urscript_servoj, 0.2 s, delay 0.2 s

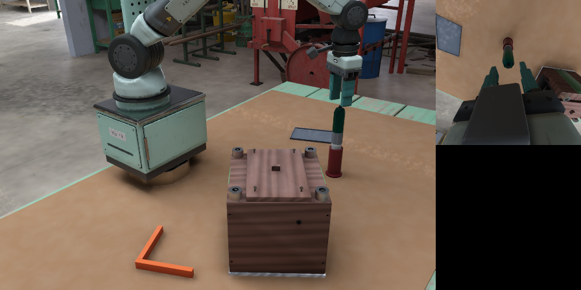R joints -21 44 25 86 -21 55 -5, 440 301 240, 0 0 -100, 84 -54 0, 48. Camera 890 -694 634, -61 66 -45, 75 66 -4
servoj([-0.3625, 0.7659, 0.4421, 1.4971, -0.3674, 0.9634, -0.0928])
rq_move(124)

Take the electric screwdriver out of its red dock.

servoj([-0.3735, 0.8140, 0.4263, 1.5084, -0.3896, 0.9069, -0.0939])
